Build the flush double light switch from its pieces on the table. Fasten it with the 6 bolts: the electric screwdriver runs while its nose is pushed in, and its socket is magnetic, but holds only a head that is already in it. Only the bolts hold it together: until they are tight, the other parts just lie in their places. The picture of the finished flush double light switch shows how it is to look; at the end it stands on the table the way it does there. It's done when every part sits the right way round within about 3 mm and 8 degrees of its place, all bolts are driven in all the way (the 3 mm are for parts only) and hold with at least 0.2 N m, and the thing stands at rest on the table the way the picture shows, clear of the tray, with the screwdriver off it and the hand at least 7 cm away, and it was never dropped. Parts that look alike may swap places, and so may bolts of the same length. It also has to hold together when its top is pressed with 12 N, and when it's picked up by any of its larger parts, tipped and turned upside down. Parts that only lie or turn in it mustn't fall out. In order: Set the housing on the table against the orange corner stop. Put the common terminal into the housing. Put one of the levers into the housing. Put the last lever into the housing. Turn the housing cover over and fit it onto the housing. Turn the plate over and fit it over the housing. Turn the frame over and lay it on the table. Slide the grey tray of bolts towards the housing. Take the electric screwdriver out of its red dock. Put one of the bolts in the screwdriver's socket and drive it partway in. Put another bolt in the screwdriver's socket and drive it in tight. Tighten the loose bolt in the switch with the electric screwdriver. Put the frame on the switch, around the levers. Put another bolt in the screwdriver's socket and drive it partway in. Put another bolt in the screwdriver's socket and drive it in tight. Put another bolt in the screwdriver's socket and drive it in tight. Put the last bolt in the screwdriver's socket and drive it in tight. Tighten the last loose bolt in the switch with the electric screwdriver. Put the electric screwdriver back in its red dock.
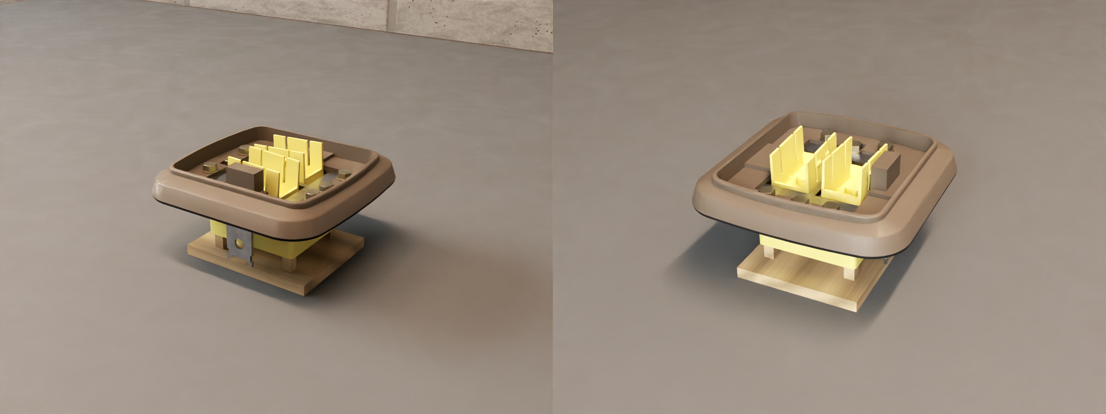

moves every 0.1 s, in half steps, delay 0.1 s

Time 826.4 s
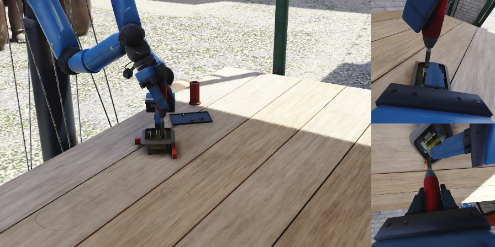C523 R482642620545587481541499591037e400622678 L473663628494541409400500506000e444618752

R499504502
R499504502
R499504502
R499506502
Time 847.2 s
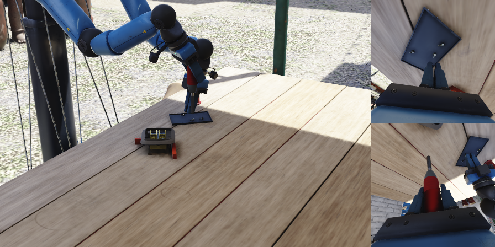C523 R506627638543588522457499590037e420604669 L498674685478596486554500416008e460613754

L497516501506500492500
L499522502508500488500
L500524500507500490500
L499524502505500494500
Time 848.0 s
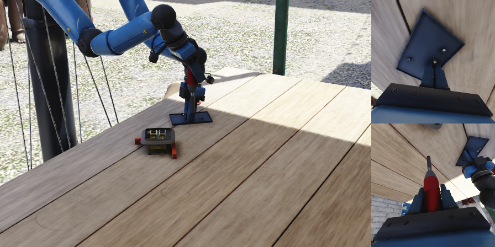C523 R506627638543588522457499590037e420604669 L498682685488599493554501416008e457614753

hold
hold
L499500502500500500492
hold
hold
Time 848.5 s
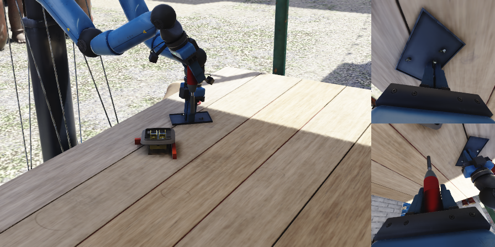C523 R506627638543588522457499590037e420604669 L498682685488599493554500416008e457614753

hold
L500498500
L500494500
L500484500
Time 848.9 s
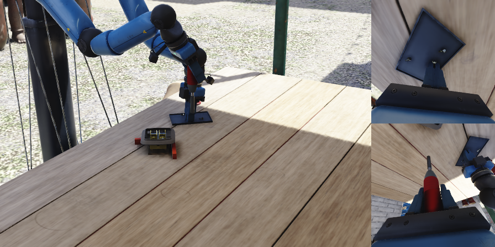C523 R506627638543588522457499590037e420604669 L498682685488599493554501416003e457614753

L500474500
R499496502 L500468500
L500472500
L497482501
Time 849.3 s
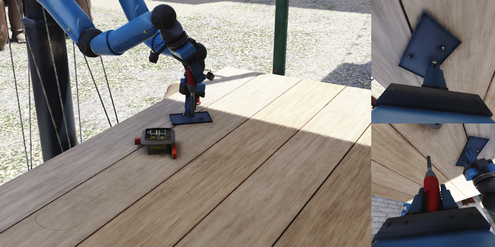C523 R506626638543588522456499590037e420604669 L499677685488599493554500416003e457614753

L497492501
L499496502
hold
hold
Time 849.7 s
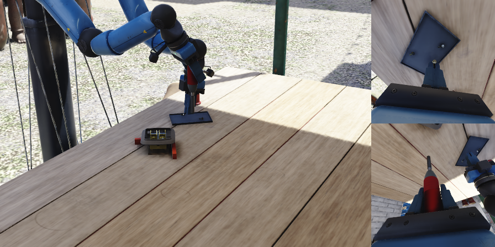C523 R506626638543588522457499590037e420604669 L498675685488599493554501416003e457614753

hold
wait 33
L500500500500498500500
L499500497497494501500
L499498493497486503500
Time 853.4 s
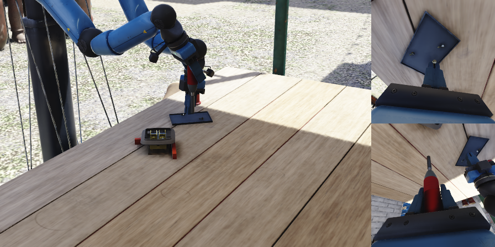C523 R506626638543588522457499590037e420604669 L498675685488599492556500417003e457614753

L498498490494472504500
L499496484490460507500
L499496482489452510500
L499494478488448512500
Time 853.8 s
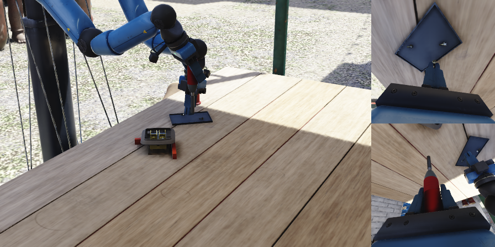C523 R506626638543588522456499590037e420604669 L498675682487598484574499432003e457615755

L499494478487446514500
L499496478488446516500
L499496478489446519500
L499494478489446519500
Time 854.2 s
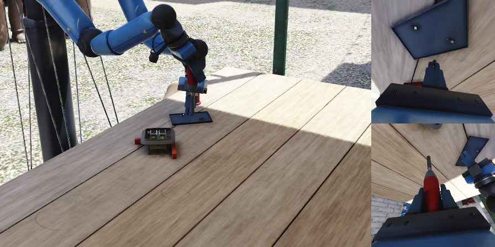C523 R506626638543588522457499590037e420604669 L498674677485594470595504468003e456617757

L498494479488446521500
L497494479489448524500
L498494479489448524500
L501494478490450526500
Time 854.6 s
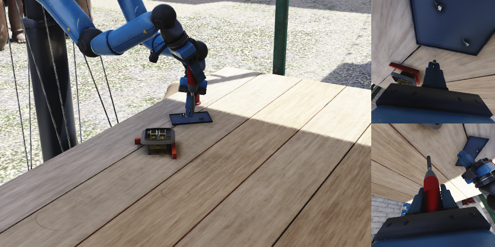C523 R506626638543588522457499590037e420604669 L498673672486589456598520508003e455618759

L499494478489450528500
L499494478489450528500
L500494480490452531500
L500494480489452533500
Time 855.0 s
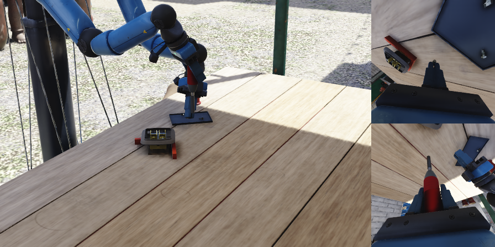C523 R506626638543588522457499590037e420604669 L498672666487581443578544544003e454620761

L499494482489454533500
L498494481490454535500
L500492480490454535500
L499492482490456535500
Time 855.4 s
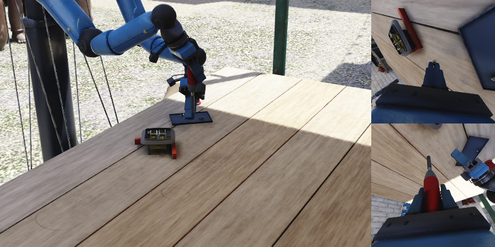C523 R506626638543588522457499590037e420604669 L498671662488574434548562561003e454620762

L499494482489458537500
L500494480489458539500
L500494480489458539500
L500492480490458540500
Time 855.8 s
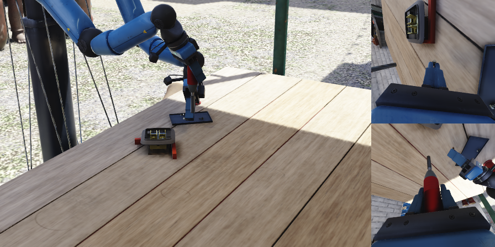C523 R506626638543588522457499590037e420604669 L498670658491566425507575565003e453621763

L499492482490460541500
L501492483488462541500
L502494486488462541500
L502494486489462543500
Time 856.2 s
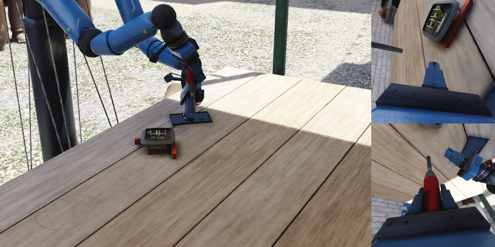C523 R506626638543588522457499590037e420604669 L499668654496557418463575555003e451622764

L501494483489462543500
L501494483489464543500
L500496485486464544500
L500496485486464544500
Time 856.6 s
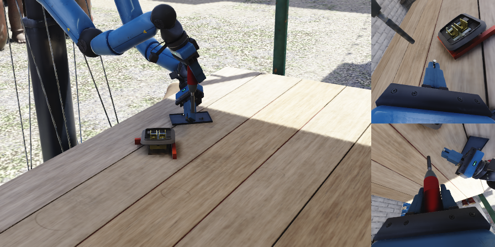C523 R506626638543588522457499590037e420604669 L499667650502550413427560533003e450622763

L501494483486466544500
L503492484486468544500
L503494484485468546500
L501494483484468543500
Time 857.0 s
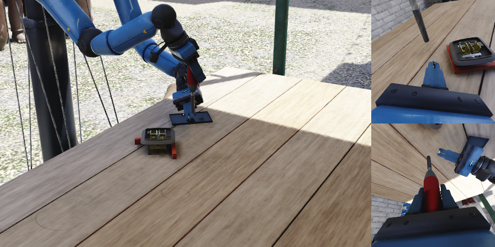C523 R506626638543588522457499590037e420604669 L500666646510542410406532505003e449622763

L501494483486472540500
L499494482487476534500
L500494476492484523500
L502494472496490514500
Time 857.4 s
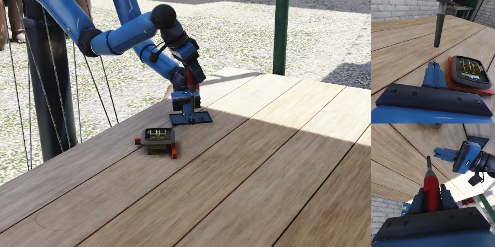C523 R506626638543588522457499590037e420604669 L500665641517537409402502482003e448621759

L503494475
L501496483
L501496489
hold
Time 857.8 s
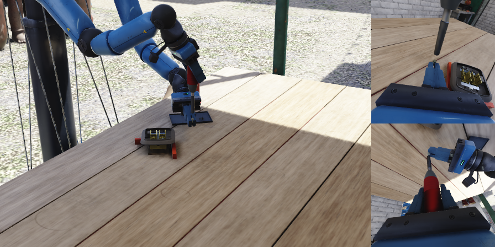C523 R506627638543588522457499590037e420604669 L501665637518537409402500480003e450619756

hold
hold
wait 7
L500500500
hold
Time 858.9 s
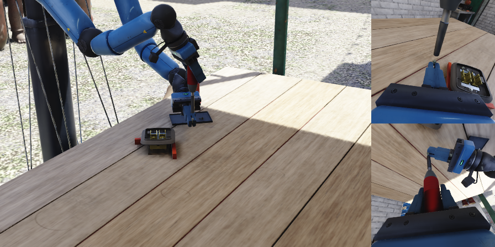C523 R506626638543588522457499590037e420604669 L501665636518537409402500481003e450618755

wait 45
R498500499
R498504499
R500512500
R500516500
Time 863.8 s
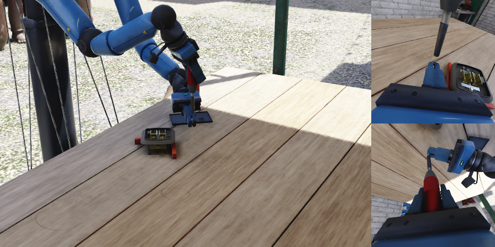C523 R506627638543588522456499590037e420604669 L501665636518537409402500481003e450618755

R500514500
R499512502 L499498502
R499508502
R500504500
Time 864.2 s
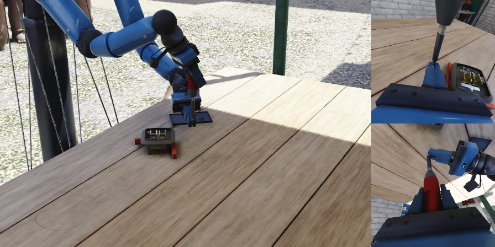C523 R506631638543588522456499590037e419605669 L501665636518537409402500481003e450618755

R500500500
R500500500 L500496500
R499500502
hold
R497500503
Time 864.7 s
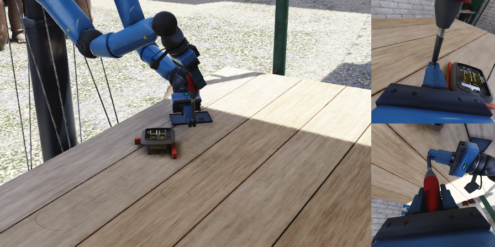C523 R507632638543588522457499590037e419605670 L501665636518537409402500481003e450618755

R497498501
R498498499 L500496500497500501500
R499498497500504500500
R499500497500510500500
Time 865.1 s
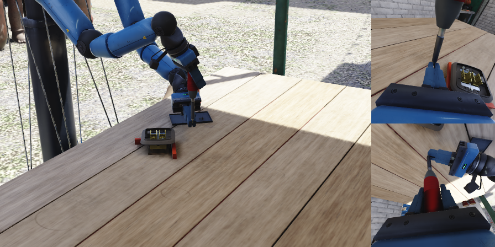C523 R506631638543587522457499590037e419605670 L501665636518536409402499481003e450618755

R501500498500518500500 L499496502
R501500498500526500500
R502500496500530500500
R500500496500534500500
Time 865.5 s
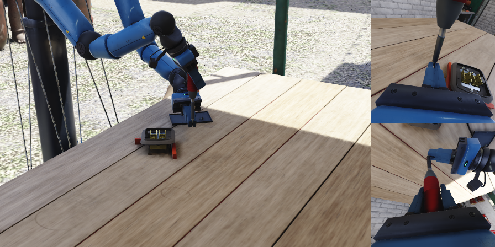C523 R506632637546587516469499595037e418607671 L501665636518537409402499481003e450618755

R500500496500536500500
R499500493500536500500
R499500493500536500500
R499500493500536500500
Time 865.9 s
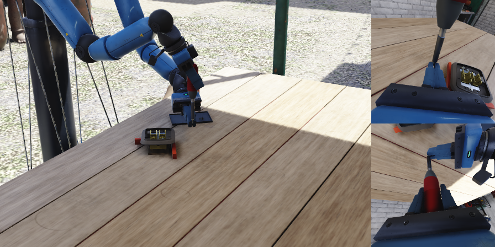C523 R507632636549587501499499600037e416611676 L501665636518536409402499481003e450618755

R499500493500536500500
R498500495500536500500
R500498496500536500500
R498498495500536500500
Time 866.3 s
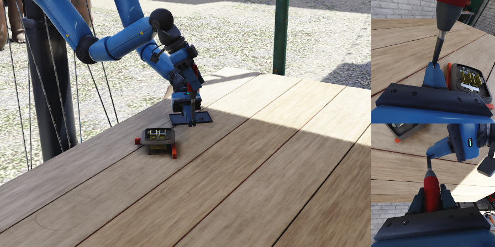C523 R506632634547587487527500596037e416613679 L501664636518536408402499481002e450618755

R496498494500534500500
R494498495500534500500
R494496495500536500500
R494498495500534500500
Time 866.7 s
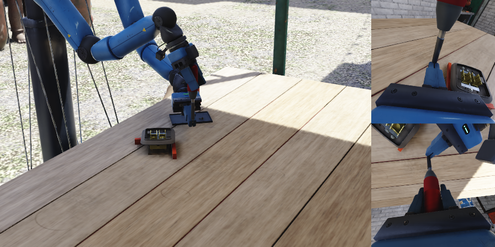C523 R506632633543587477549499587037e416613681 L501664636518536408402499481002e450618755

R495498496500528500500
R497498497500520500500
R498498499499512502500
hold
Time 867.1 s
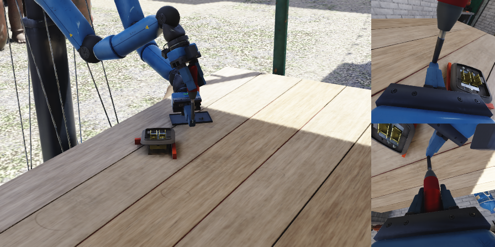C523 R505632632537587468567499575037e417613683 L501664636518536408402499481000e450618755

hold
R499500502500498500500
hold
hold
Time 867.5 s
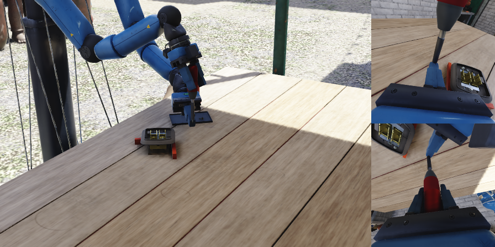C523 R505632632536587467568500574037e418612683 L501665636518536408402499481000e450618755

hold
hold
hold
hold
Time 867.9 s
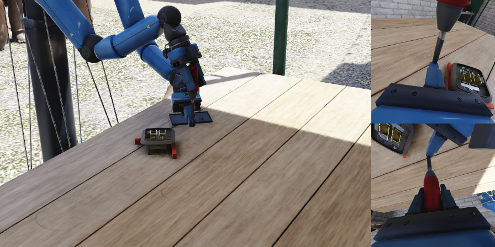C523 R505632632536587467568500574037e418612683 L501665636518536409402499481000e450618755

hold
hold
hold
hold
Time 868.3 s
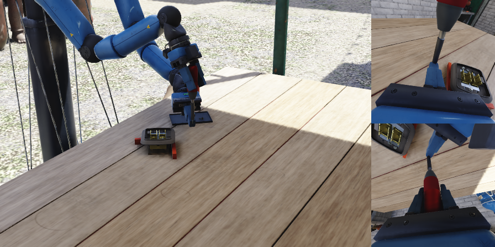C523 R505632632536587467567500574037e418612683 L501665636518536409402499481000e450618755

hold
hold
hold
hold
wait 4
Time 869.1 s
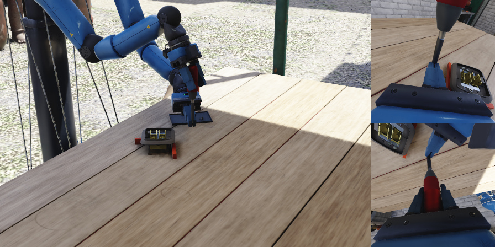C523 R505632632536587467568500574037e418613683 L501665636518536409402499481002e450618755

hold
hold
hold
hold
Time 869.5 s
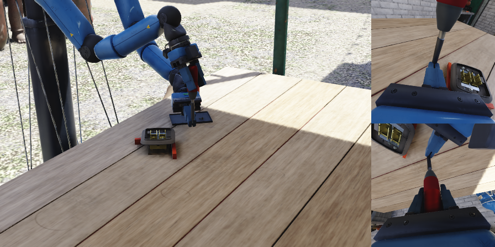C523 R505632632536587467568500574037e418613683 L501665636518536409402499481002e450618755

hold
hold
hold
hold
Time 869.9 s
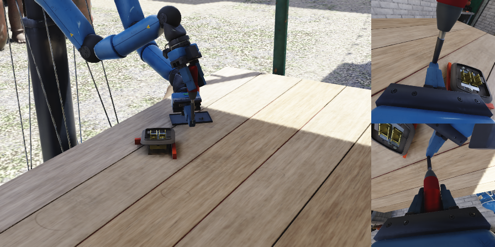C523 R505632632536587467568500574037e418613683 L501665636518536409402499481000e450618755

hold
hold
hold
hold
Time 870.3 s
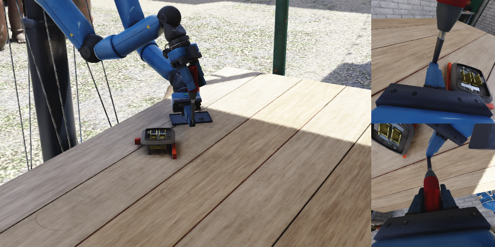C523 R505632632536587467568500574037e418613683 L501665636518536409402499481000e450618755

hold
hold
hold
hold
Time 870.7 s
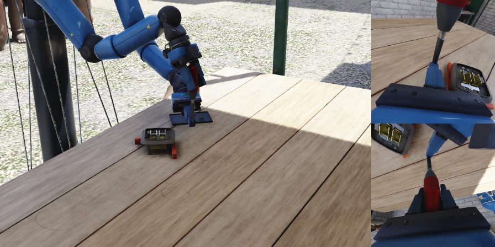C523 R505632632536587467568500574037e418613683 L501665636518536409402499481000e450618755

hold
hold
hold
hold
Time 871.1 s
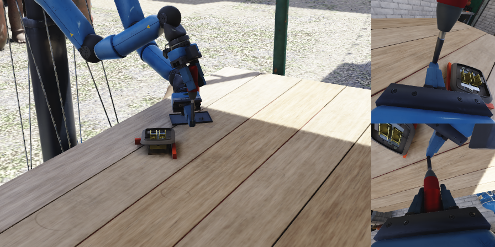C523 R505632632536587467568500574037e418613683 L501665636518536409402499481000e450618755

hold
hold
hold
hold
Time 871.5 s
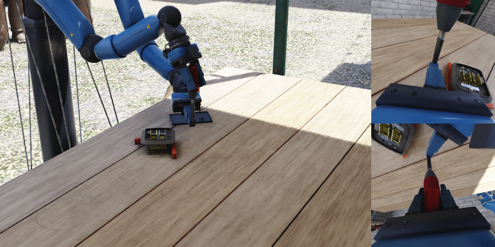C523 R505632632536587467568500574037e418613683 L501665636518536408402499481000e450618755

hold
hold
hold
hold
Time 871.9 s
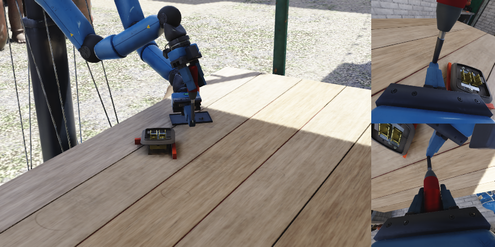C523 R505632632536587467568500574037e418613683 L501665636518536408402499481000e450618755

hold
hold
hold
hold
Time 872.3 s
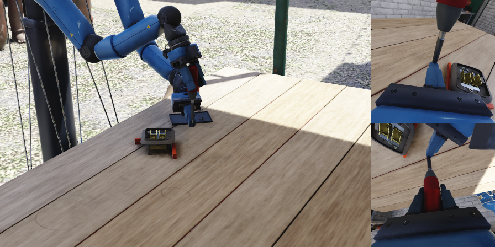C523 R505632632536587467568500574037e418613683 L501664636518536409402499480000e450618755

hold
hold
hold
hold
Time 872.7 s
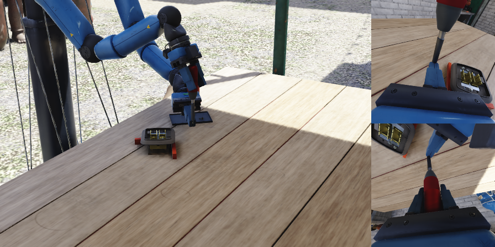C523 R505632632536587467567500574037e418613683 L501664636518536408402499480000e450618755

hold
hold
hold
L500500500500500500514
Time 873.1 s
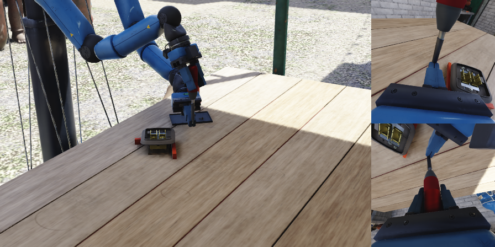C523 R505632632536587467568500574037e418613683 L501664636518536409402499481001e450618755

L500500500500500500512
L497498501
L497498501
hold
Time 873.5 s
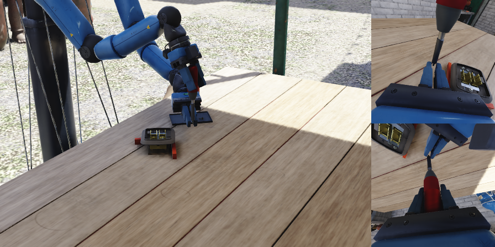C523 R505632632536587467567500574037e418613683 L501664636518536409402499481015e450618755

hold
L499498502
L498496508
L498494514
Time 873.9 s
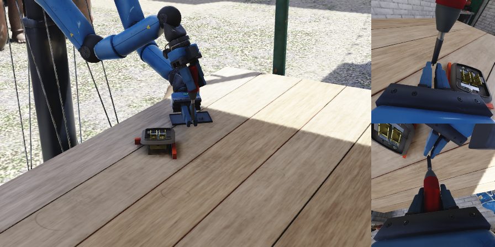C523 R505632632536587467568500574037e418613683 L501664637518536409402499481012e450618755

R497490501 L496492518
R493484501500498500500 L494492522
R479478503500494500500 L496494522501502498500
R460476506501490498500 L498496523503508499500
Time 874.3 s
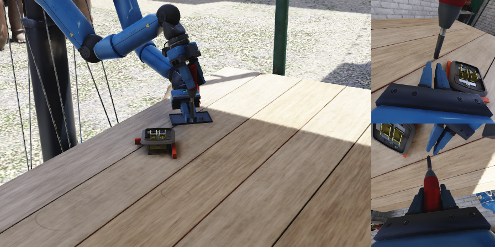C523 R504630632537587467567500575037e418613683 L500663641518537409402499481012e448621759

R438482506501482498500 L493496525504518502500
R419492509500476500500 L483498527504528500488
R408508513500474500500 L465496515504536500500
R409524515500474500500 L446492497506542501500
